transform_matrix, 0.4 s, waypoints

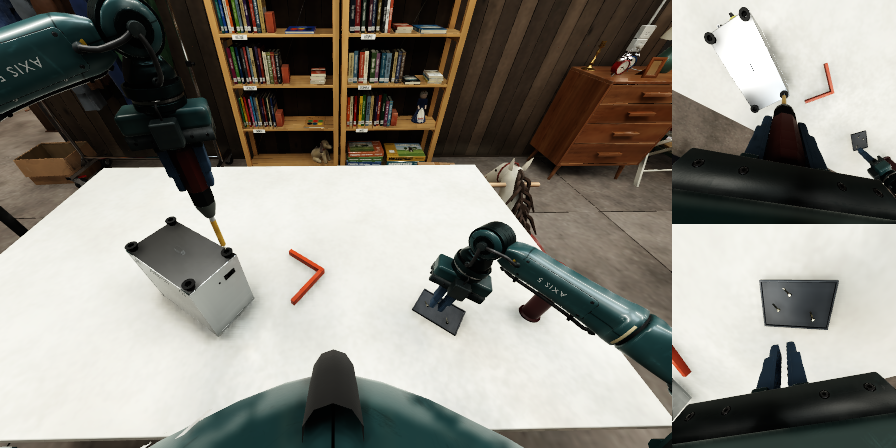R 425 -241 80, -5 23 -97, -42 -89 -19, 9. L 484 234 384, 0 0 -100, 33 -94 0, 34. Base. Camera 112 0 631, 73 -1 -69, -1 -100 0
right matrix: 0.906 -0.420 -0.055 0.425 -0.398 -0.888 0.229 -0.241 -0.145 -0.186 -0.972 0.080; gripper: 0.009
left matrix: 0.944 0.329 0.001 0.484 0.329 -0.944 0.003 0.234 0.002 -0.002 -1.000 0.384; gripper: 0.034
base: 0.000 0.000 0.000

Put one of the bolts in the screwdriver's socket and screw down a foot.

right matrix: 0.977 -0.213 -0.001 0.428 -0.213 -0.977 0.007 -0.283 -0.003 -0.007 -1.000 0.051; gripper: 0.010
left matrix: 0.944 0.329 0.004 0.484 0.329 -0.944 0.002 0.234 0.005 0.000 -1.000 0.386; gripper: 0.000
